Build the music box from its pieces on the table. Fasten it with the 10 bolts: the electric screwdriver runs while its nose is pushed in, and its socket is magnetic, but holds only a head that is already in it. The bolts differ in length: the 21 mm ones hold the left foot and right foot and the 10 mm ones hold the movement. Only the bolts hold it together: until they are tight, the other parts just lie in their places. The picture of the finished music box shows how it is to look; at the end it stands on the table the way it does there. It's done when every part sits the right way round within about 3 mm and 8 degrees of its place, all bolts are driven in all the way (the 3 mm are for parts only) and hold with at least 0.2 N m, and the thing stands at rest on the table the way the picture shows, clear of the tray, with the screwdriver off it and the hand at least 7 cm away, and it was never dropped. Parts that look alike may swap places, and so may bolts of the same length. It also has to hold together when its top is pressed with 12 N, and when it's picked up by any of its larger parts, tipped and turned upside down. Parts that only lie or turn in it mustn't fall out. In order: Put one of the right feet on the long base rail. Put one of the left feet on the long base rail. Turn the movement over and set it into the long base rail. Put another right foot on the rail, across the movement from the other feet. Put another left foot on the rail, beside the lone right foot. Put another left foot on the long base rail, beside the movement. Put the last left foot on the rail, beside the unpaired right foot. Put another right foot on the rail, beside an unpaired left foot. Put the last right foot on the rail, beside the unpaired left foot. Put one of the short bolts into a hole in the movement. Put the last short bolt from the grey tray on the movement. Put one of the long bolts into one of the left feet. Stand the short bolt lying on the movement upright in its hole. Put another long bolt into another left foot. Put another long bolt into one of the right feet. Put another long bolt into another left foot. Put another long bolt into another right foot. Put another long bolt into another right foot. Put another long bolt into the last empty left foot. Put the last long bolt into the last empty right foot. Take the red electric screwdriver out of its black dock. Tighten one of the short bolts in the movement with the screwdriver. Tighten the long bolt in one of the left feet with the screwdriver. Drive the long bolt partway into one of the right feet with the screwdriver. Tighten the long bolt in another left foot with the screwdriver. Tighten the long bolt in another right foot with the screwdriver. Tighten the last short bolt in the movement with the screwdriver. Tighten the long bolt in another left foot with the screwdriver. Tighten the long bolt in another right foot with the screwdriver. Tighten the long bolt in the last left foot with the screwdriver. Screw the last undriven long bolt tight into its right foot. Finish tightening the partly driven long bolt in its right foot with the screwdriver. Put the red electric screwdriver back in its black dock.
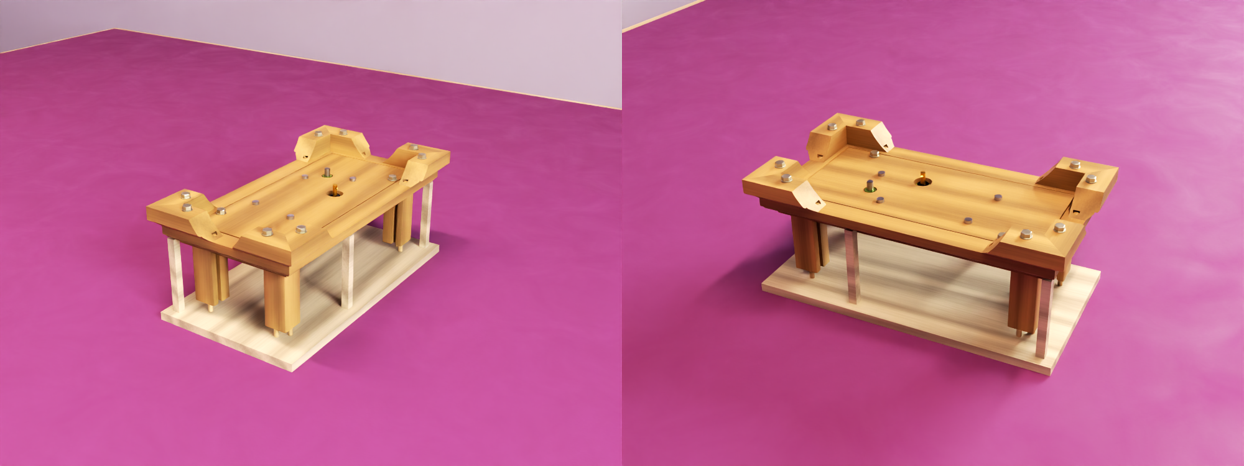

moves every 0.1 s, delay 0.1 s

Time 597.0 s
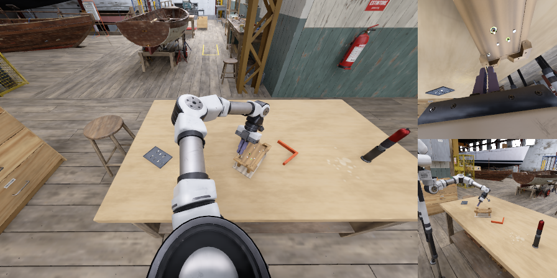C547 R538640355469587461572495430005e485562331 E500546

R501503500
R501503500
R500503500
R499503500
hold
hold
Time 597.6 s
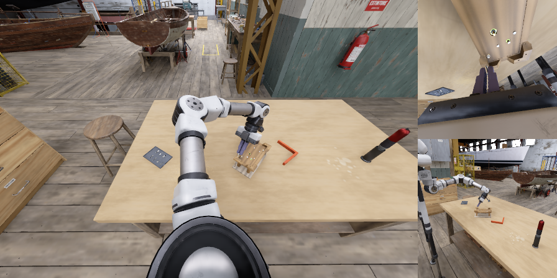C546 R539641356469587461572495430005e486562331 E500546

hold
R500503500500500500500
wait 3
R499501500
R499498500500500500500
R500496500
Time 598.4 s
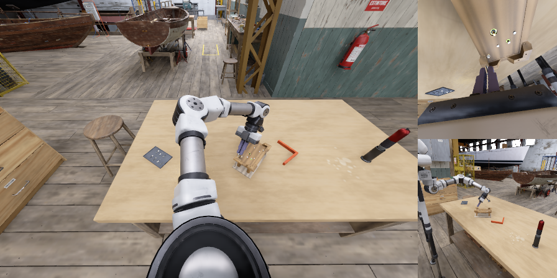C546 R539641356468586461572495430005e486562331 E500546

R500497499
hold
hold
hold
Re498504501
hold
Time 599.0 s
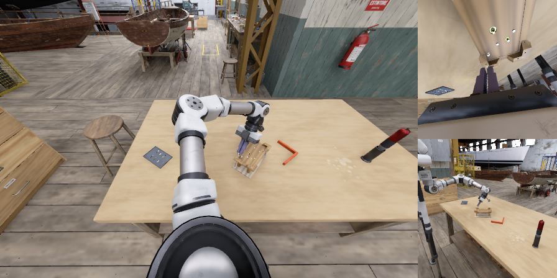C547 R539640355468586461572495430004e485562331 E500546

hold
hold
hold
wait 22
R500501501501500501500
R501502502502500502500
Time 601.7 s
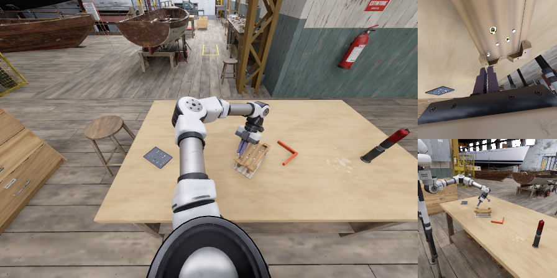C547 R539641355468586461572495431004e485563331 E500546

R501502502502500502500
R500502501
R500502500501500500500
R500503500
R500503500
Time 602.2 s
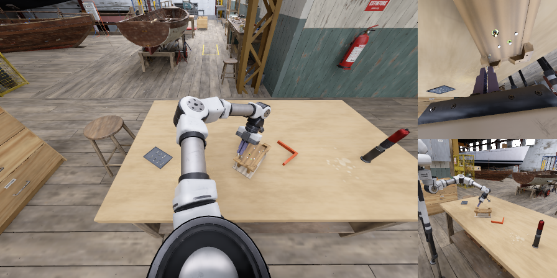C547 R539642356466587463572498430004e486563331 E500546

hold
hold
hold
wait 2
R500501500
R500503500
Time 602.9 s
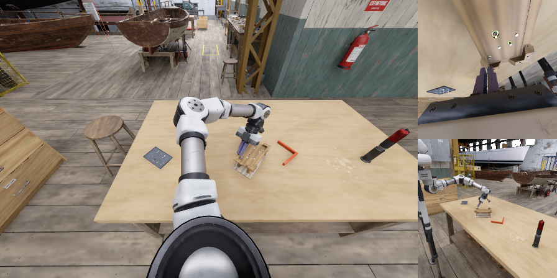C547 R539643356466587463572498430004e486564331 E500546

R500505500
R501506500
R501505500500500500515
R501503500500500500505
R500501500
